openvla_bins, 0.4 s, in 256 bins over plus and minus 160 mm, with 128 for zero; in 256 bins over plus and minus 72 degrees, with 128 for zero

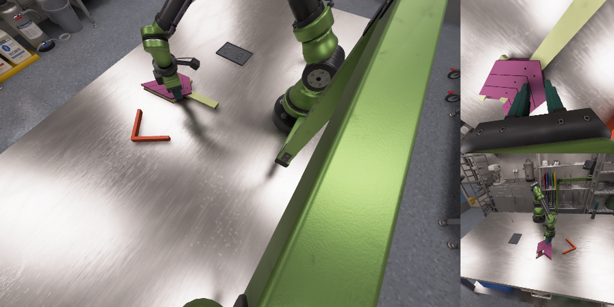R -203 -235 629, -7 23 97, 34 92 -19, 31. Camera 1282, 0 -40 -92

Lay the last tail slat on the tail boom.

130 123 120 128 128 128 85
